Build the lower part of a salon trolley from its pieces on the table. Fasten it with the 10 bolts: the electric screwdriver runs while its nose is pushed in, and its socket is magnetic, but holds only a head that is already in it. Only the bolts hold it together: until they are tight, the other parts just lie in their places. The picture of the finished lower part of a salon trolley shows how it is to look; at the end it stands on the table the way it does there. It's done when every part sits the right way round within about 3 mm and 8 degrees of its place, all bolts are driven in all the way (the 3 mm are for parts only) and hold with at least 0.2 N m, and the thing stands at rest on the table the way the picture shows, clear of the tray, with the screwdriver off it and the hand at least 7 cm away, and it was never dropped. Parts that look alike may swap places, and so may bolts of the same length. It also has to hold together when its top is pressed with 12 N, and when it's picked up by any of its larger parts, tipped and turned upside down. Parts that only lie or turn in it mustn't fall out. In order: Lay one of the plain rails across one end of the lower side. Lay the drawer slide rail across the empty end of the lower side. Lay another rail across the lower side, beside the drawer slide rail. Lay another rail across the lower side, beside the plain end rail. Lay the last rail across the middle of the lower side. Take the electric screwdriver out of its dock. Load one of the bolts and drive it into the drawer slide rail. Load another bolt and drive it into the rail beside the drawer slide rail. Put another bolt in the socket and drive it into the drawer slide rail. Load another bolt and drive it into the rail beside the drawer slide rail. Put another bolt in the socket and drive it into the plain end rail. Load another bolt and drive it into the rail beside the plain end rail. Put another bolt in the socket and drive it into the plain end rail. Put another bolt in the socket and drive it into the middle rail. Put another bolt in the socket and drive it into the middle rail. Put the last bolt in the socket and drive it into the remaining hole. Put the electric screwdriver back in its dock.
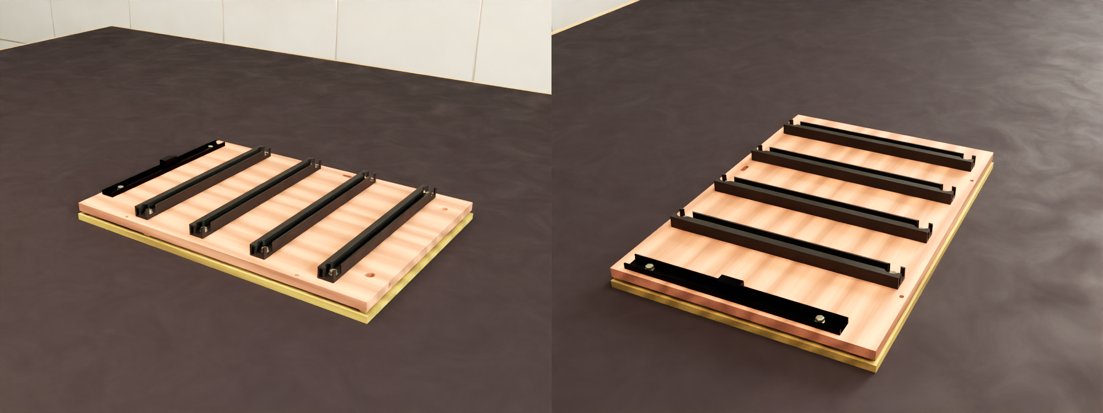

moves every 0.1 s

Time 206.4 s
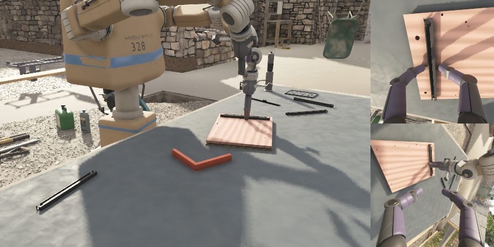C519 R551543514526571565526430566040t500472646i500528646e473491468 L563600570498600502474502403032t500524645i500475646e537506611

L498491503i500499501
L499484502t500500501i500502500
L499480502t500495500i500504500
L498479502t500494500
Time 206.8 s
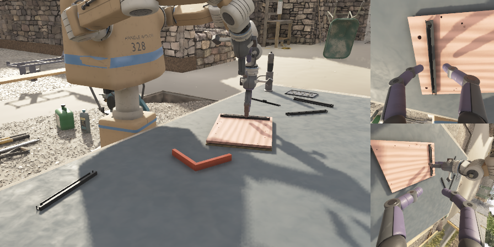C519 R551543514526571565526430566040t500472646i500528646e473491468 L563595570499600502474502403038t500529647i500474647e538502612

L498484502t500496499
L498490501
L498495502
hold
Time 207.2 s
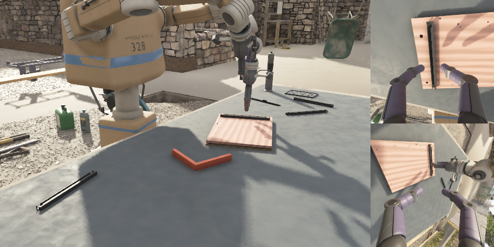C519 R551543514526571565526430566040t500472646i500528646e473491468 L563591570498600502474502403033t500525646i500476647e538499613

hold
L499499501
hold
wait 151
Lt500498500i500502500
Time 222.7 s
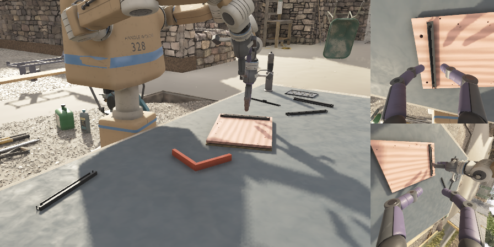C519 R551543514526571565526430566040t500472646i500528646e473491468 L563591570498600502474502403033t500525646i500476647e537499612

L501498505500496500500t500496499i500506498
L503498511500491500500t500490497i500516495
L507498520500482499500t500484495i500524491
L512497529500473499500t500502501i500496502
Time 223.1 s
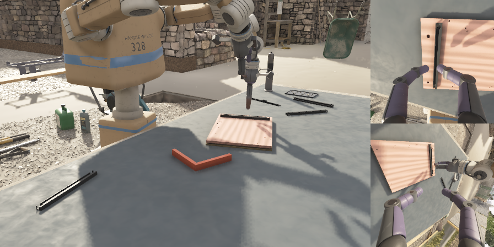C519 R551543514526571565526430566040t500472646i500528646e473491468 L565590574499600502488502401009t500515643i500490642e539499616

L516496539500465499500
L519496546500458499500i500485505
L520497549500455499500
L520497550500454499500e507500535
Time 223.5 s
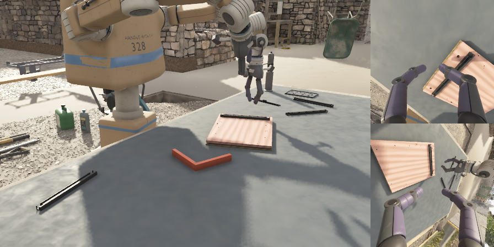C519 R551543514526571565526430566040t500472646i500528646e473491468 L573589591499600501544501410026t500522646i500479646e545500632

L521497550500454499500
L522496550500454499500
L521498548500455500500e501502523
L521497547500455500500
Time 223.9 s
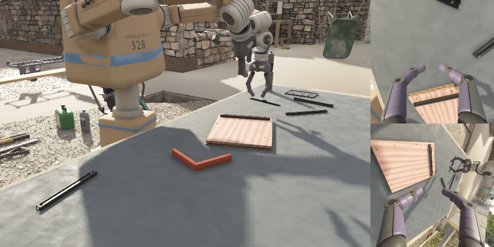C519 R551543515526571565526430566040t500472646i500528646e473490468 L582589612499600500591501458027t500522646i500478647e546500647

L520497546500455499500
L519498546501455499500
L519498547501455499500
L518499547500456499500
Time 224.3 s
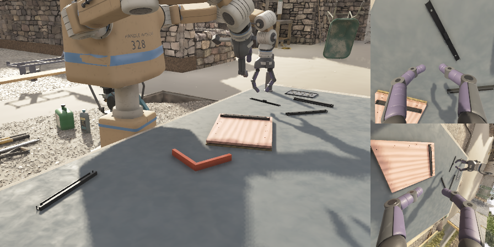C519 R551543515526571565526430566040t500472646i500528646e473490468 L591588632500600500597500523027t500522646i500478647e546502655

L515502540500462499500e501507499
L512505532500468500500
L508509518501481499500e502512488
L502514508501493499500
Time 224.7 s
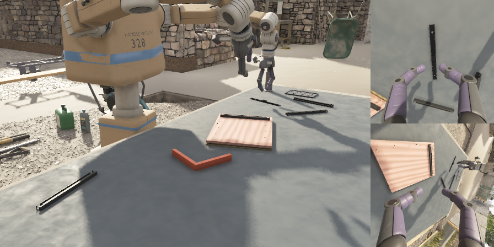C519 R551543515526571565526430566040t500472646i500528646e473490468 L598591645500600500577500563027t500522646i500478647e546506655

L499509502
hold
L497499500
hold
hold
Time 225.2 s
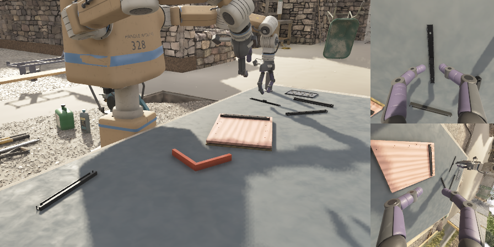C519 R551543515526571565526430566040t500472646i500528646e473490468 L598594646501600500577499564027t500522646i500478647e546507655

hold
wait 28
L496500500
L497504499
L497509499
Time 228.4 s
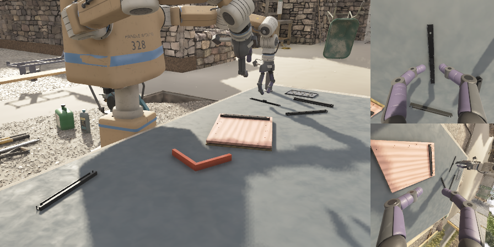C519 R551542515526571565526430566040t500472646i500528646e473490468 L598595646501600500577499564027t500522646i500478647e546508654

L497515499500501500500
L497517499
L497516500
L497511500
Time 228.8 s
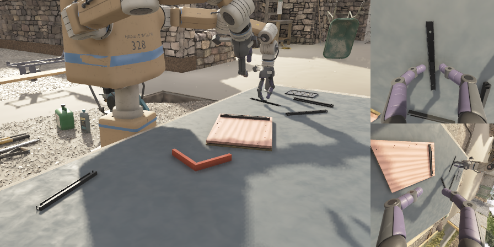C519 R551543515526571565526430566040t500472646i500528646e473490468 L598602645500600500578500563027t500522646i500478647e547513652

L497506500
L497502500
L497500499
hold
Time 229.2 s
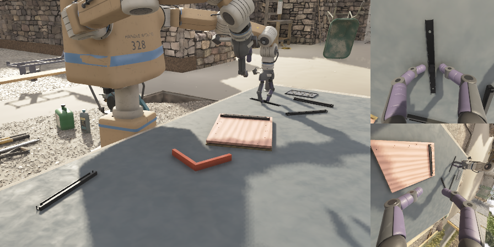C519 R551542515526571565526430566040t500472646i500528646e473490468 L598605645500600500578500563027t500522646i500478646e546515651

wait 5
Li500499500
L496499500
Li500499501
Li500498501
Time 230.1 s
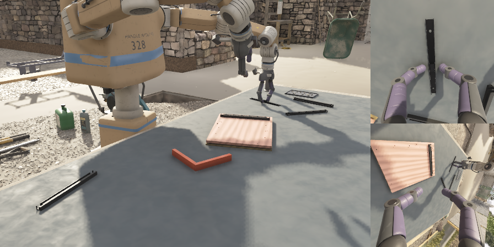C519 R551543515526571565526430566040t500472646i500528646e473490468 L598605645501600500578500563027t500523646i500479646e546515651

L497500501
Lt500495500i500504500
hold
hold
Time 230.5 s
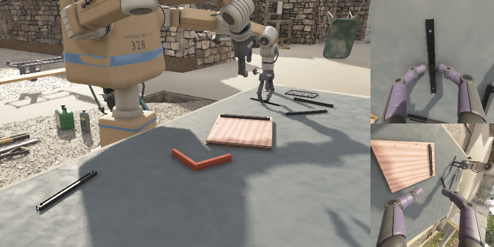C519 R551543514526571565526430566040t500472646i500528646e473490468 L598605645500600500578500563023t500519646i500480646e546515651

L497500501500500500500t500495500i500505500
Li500504500
Lt500495500i500504500
Lt500495500i500505500
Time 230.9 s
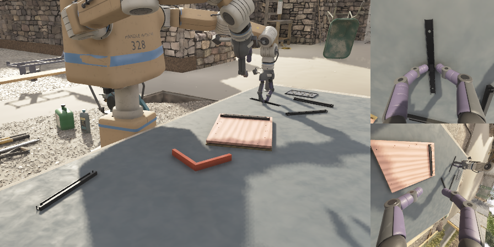C519 R551543515526571565526430566040t500472646i500528646e473490468 L598605645500600500578500563015t500516646i500484646e546515650

Lt500495500
Lt500495500i500505500
Lt500495500i500499500
Lt500499499i500502499
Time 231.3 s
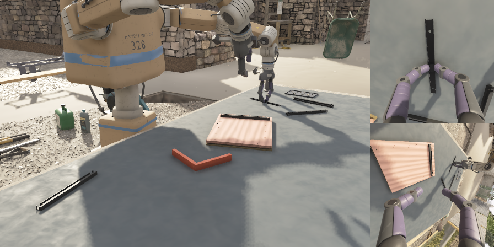C519 R551543515526571565526430566040t500472646i500528646e473490468 L598604645501600500578499563008t500511647i500486647e546515651

Lt500494497i500509496
Li500510496
Li500509497
hold
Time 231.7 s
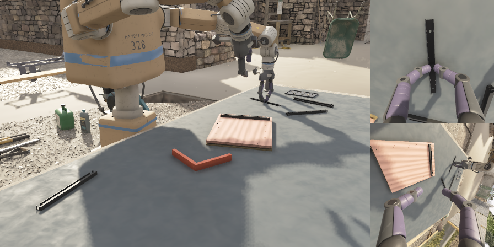C519 R551543515526571565526430566040t500472646i500528646e473490468 L598605645500600500578500563003t500510645i500491645e546515650

L496500500
hold
Li500505499
hold
hold
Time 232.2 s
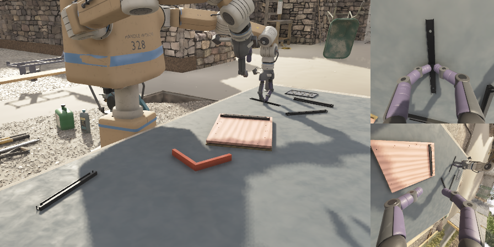C519 R551543515526571565526430566040t500472646i500528646e473490468 L598604645500600500578500563003t500511646i500491645e546515651

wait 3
L496500500
hold
Li500505498
hold
